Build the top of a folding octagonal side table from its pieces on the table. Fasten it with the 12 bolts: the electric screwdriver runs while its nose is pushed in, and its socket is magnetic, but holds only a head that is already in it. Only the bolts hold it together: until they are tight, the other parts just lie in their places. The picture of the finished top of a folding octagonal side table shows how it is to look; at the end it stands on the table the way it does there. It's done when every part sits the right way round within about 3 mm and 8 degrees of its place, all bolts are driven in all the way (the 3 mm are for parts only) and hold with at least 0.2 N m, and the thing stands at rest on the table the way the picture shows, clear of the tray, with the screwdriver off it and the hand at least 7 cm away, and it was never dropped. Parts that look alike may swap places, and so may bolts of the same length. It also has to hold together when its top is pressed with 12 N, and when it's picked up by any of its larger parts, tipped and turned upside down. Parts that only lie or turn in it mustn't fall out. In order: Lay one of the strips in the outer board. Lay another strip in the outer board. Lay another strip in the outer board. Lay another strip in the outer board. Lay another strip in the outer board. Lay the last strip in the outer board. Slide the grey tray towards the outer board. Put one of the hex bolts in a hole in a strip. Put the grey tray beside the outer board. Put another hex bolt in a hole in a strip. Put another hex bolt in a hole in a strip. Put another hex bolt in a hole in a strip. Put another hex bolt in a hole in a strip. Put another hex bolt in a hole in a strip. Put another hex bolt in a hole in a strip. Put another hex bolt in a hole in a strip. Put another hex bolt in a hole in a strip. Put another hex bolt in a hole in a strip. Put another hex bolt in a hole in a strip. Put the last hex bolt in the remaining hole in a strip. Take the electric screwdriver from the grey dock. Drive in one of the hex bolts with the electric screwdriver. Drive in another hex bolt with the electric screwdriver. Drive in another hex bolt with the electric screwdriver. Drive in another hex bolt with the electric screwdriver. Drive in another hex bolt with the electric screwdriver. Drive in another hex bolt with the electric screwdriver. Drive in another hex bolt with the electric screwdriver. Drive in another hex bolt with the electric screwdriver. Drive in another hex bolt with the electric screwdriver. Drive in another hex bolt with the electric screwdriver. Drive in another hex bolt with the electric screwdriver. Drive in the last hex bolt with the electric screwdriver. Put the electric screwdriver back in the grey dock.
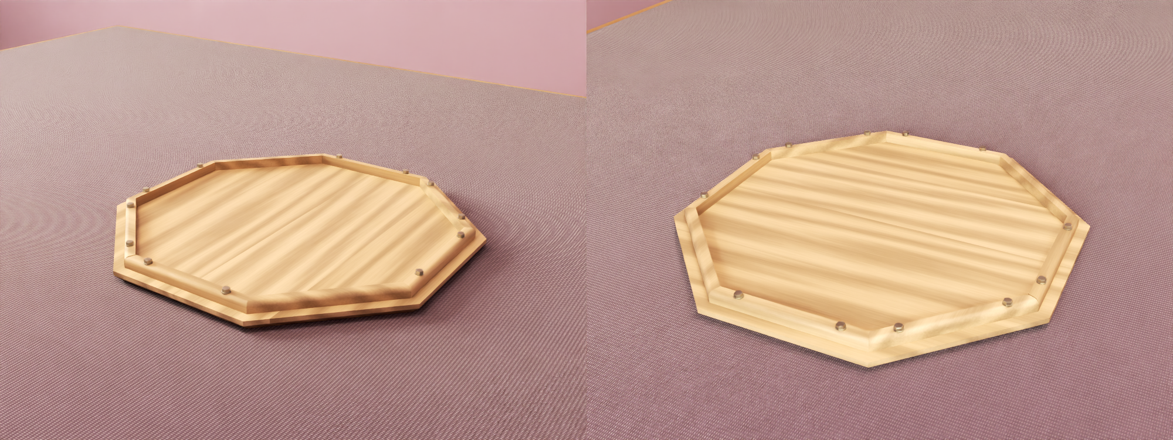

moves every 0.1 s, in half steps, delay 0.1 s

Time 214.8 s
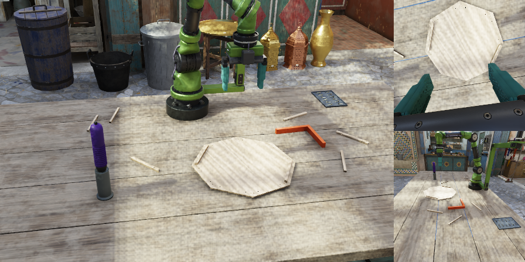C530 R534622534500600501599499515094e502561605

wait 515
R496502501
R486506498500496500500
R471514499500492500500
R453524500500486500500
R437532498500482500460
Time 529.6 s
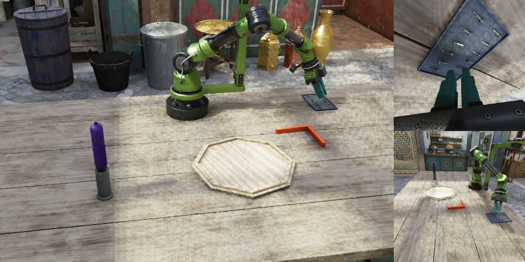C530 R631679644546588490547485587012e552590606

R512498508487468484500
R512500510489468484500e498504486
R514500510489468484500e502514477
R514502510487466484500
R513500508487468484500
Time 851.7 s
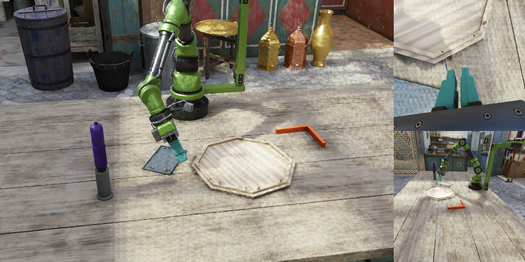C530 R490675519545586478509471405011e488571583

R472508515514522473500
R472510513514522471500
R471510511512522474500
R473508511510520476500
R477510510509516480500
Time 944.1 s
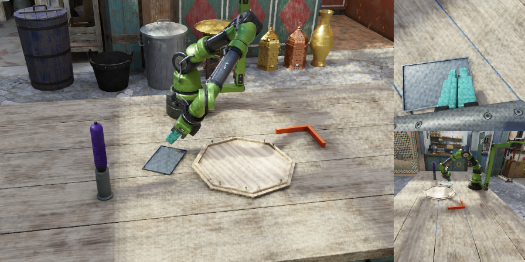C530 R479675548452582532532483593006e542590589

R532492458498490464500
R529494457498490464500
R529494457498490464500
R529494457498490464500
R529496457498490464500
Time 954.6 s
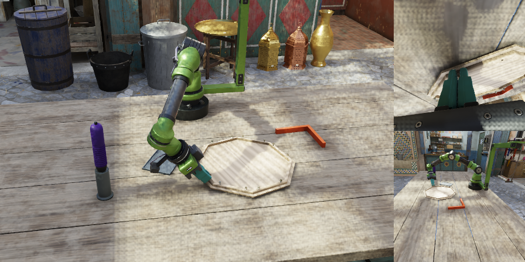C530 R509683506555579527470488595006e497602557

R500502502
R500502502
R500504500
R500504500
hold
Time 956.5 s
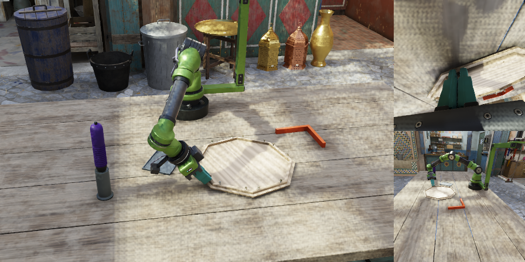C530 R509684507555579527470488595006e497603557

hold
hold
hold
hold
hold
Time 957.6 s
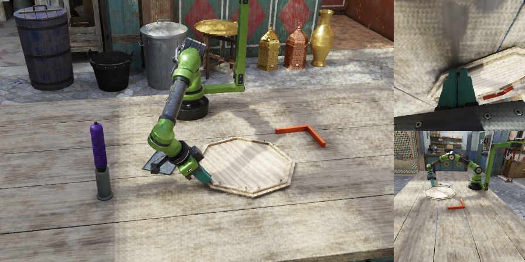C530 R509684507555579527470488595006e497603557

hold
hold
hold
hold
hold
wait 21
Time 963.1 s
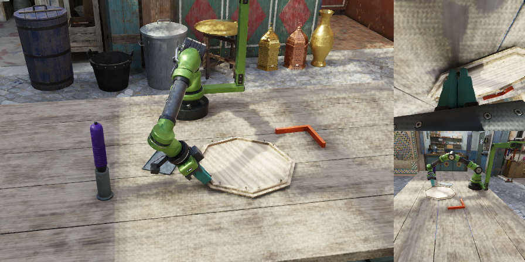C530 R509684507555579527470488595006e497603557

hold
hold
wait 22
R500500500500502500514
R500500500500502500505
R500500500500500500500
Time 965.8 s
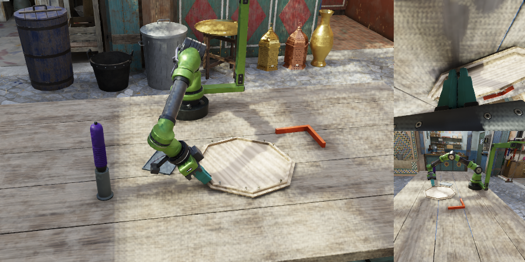C530 R509684507555579527471488595006e497602557

hold
hold
hold
R500496500
R500488500
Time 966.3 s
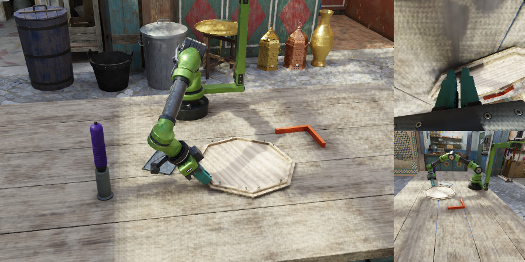C530 R509684507555579527471488595011e497602557

R498478502500500502500
R497468507501502506500
R492466513500504514500
R488474524500504522500
R481484532501506528505
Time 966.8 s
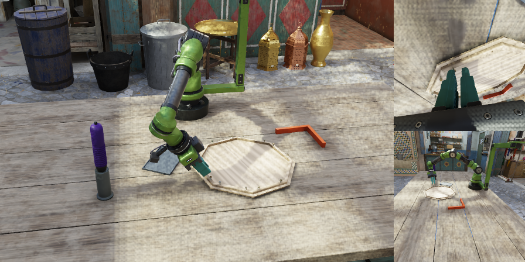C530 R508677509549583526474486595011e499597560

R478490536499508533500
R478492538500508536500
R478494540500508536500
R478496540500508536505
R478496540502508538497
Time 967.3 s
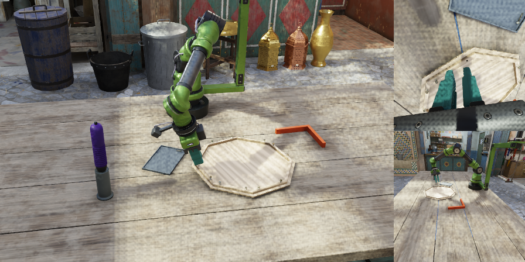C530 R502674519523595523487480597016e511586570

R478498538502508538500
R478500540500508536500
R478500540500508536507
R478502540500510536500
R479502542500510538500
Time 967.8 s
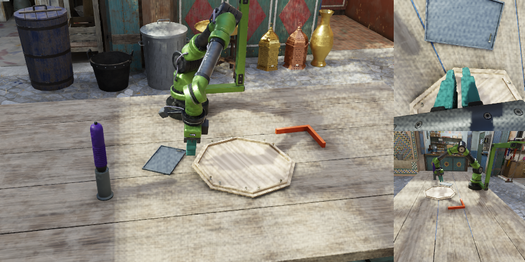C530 R496674530491597522502478597013e524582580

R481502542502508538500
R480504540502508536500
R480506538500508536500
R480506538500508536500
R480508540500508536500
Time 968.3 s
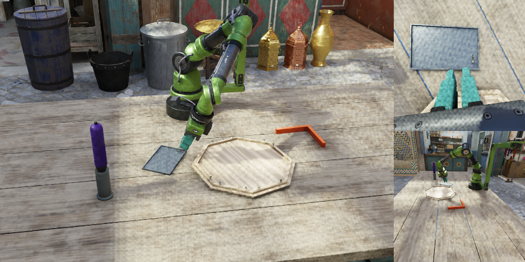C530 R490675541461589524518481597013e538585589

R480510538502508536500
R481510534501508532500
R484510527501508528500
R489516522499506520500
R494518515500502514500
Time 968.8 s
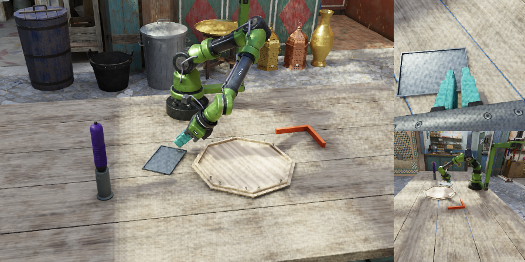C530 R486678550438574528530488595013e550596594

R497520509
R501518504500500502500
R500514502
R500508500
hold
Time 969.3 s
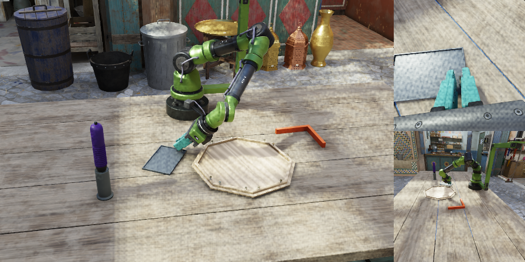C530 R485682551435570529531490595013e553602594

hold
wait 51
R500500500500502500503
R500502500500506502500
R500504500500506502500
R500504500500506500500
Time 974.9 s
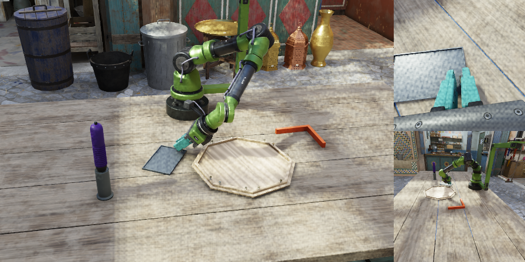C530 R485683551436570530533490594013e553602593

R500504500500504500495
R500506500
R500508500
R500508500500500500506
R502506500
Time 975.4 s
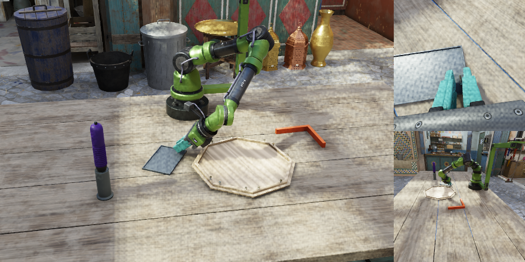C530 R485684551436570532535490593016e553604592

R502506500
R500504502
hold
R498502500500500498488
hold
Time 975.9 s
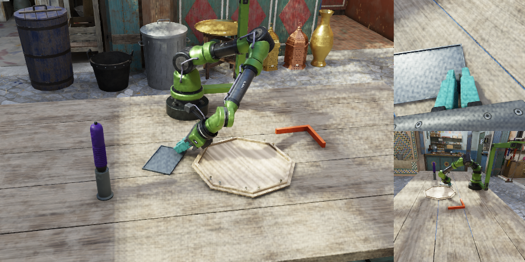C530 R485685551436570532535490593011e553604591

R500502500500500500500
hold
hold
hold
hold
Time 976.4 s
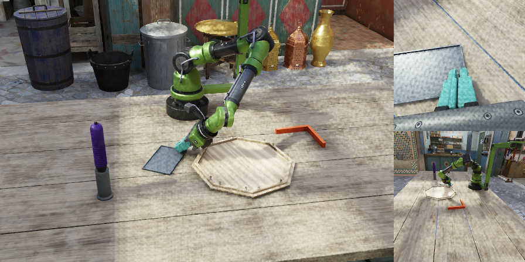C530 R485685551436570532535489593006e553604591

hold
hold
hold
R500502500
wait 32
R500496500
R500486498
R499472496499498496500e489472506
R503464495499498492500
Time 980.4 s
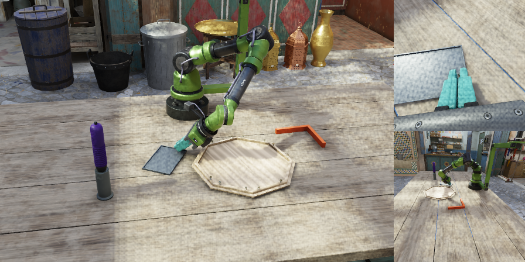C530 R485683551437571532535490593006e553603592

R505466491500498486500
R508474487498496478500
R511484482495494470500
R513490478494494466500
R512492476496494464500
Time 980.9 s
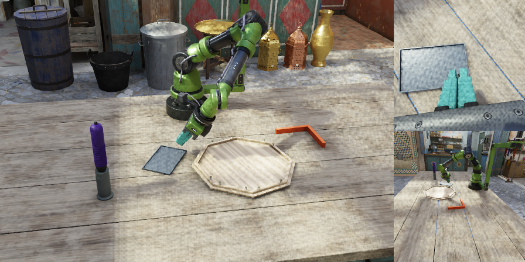C530 R487676548451583527529486595006e546591593

R512494476496492464500
R514494475496492462500
R514494477494494463500
R514496477494494464500
R512498476496494464500
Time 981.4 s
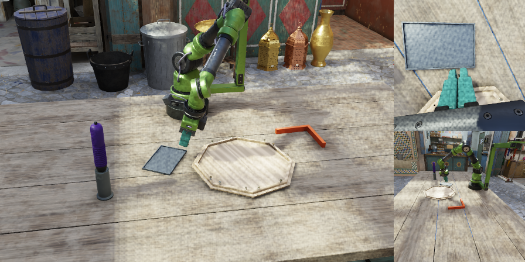C530 R491674541480596521517482597006e532580590

R512498476496494464500
R513498478496494462500
R513500478494492463500
R512500476494492464500
R514502477496494464500
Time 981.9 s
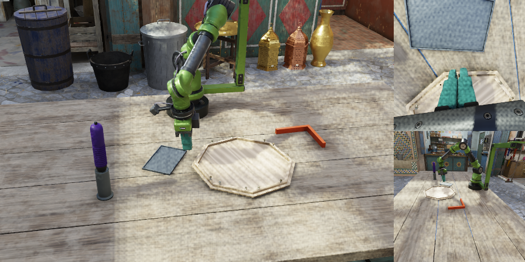C530 R494674535512598517504482598006e519576584

R514504477496494464500
R514506477496494464500
R514506475496494464500
R514506477494494464500
R513504480495494468500
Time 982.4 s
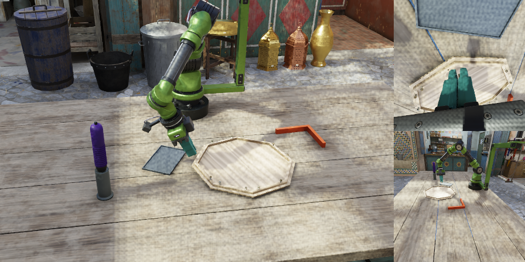C530 R498675528543589515492487599006e507579575

R509506482496496476500
R506510487497498482500
R505514493498498486500
R503520495501498492500
R502518498
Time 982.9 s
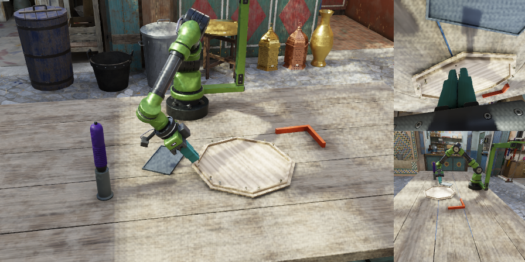C530 R500678525558580515487492599006e499584569

R502514500500500498500
R500510500
R500508500
hold
hold
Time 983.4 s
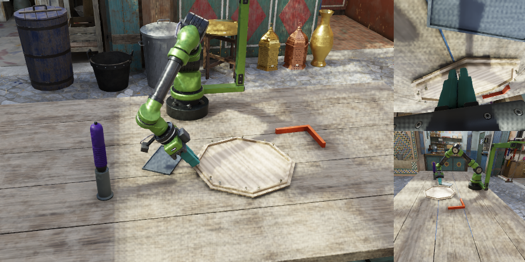C530 R501681524559579515486492599006e499587567

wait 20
R500502498
R500504498
R500504500
R500504500
hold
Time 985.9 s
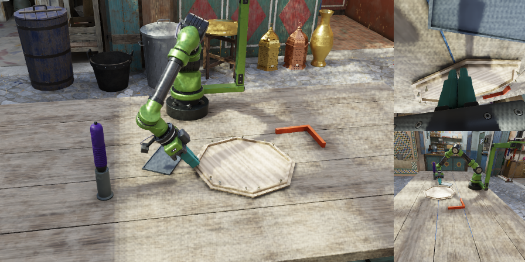C530 R501682524559579515486492599006e499587567

hold
R500502500
hold
R498502500
hold
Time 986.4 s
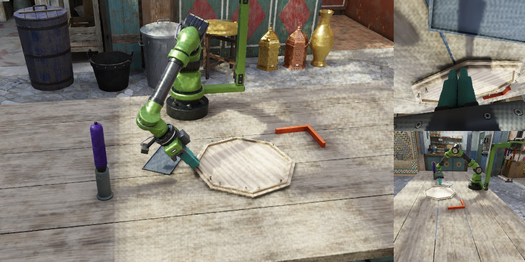C530 R501682524559579515486492599006e499587566

hold
R500502498
hold
hold
R500500500
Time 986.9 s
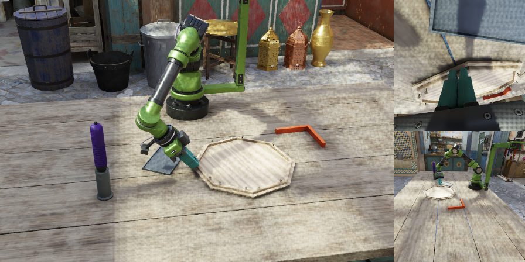C530 R500683524559579515486492599006e498588566

R500502502
R500504502
R500506500
hold
hold
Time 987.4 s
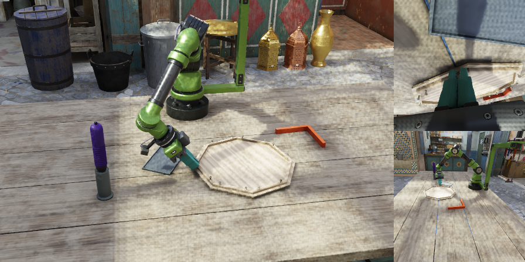C530 R500684524559579515486492599006e499588566

hold
hold
hold
hold
hold
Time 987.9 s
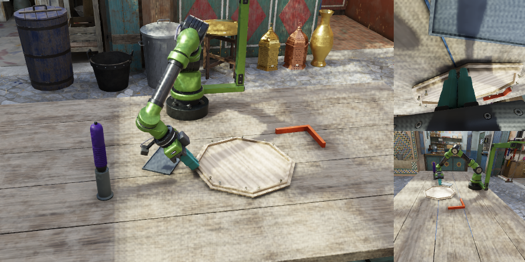C530 R500684524559579515486492599006e499588566

hold
hold
hold
hold
hold
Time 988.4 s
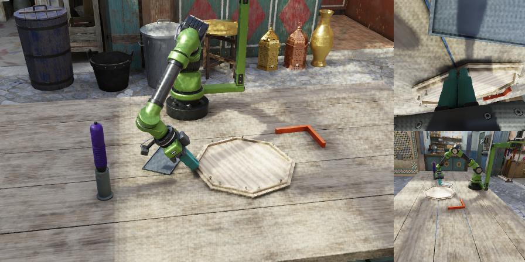C530 R500684524559579515486492599006e499588566

hold
hold
hold
hold
hold
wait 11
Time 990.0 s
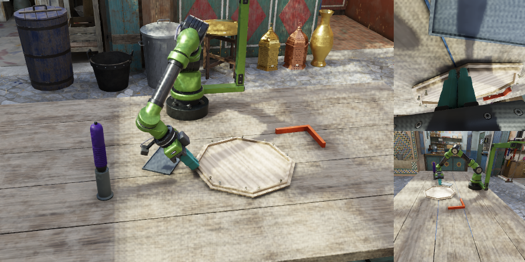C530 R500684524559579515486492599006e499588566

hold
hold
hold
hold
hold
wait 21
